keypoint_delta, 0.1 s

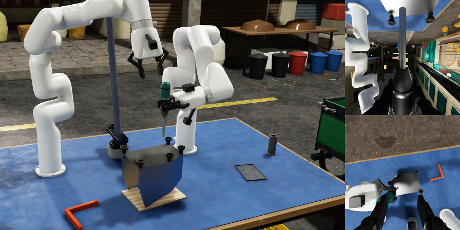R -59 367 1470, 23 93 -27, -93 13 -33, 58. L -1 505 1514, -90 16 -40, 40 0 -91, 34. Camera 882, 2 34 94, 100 -5 0

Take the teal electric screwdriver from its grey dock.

R515491513490507500497492481 L472493470481499539510499478
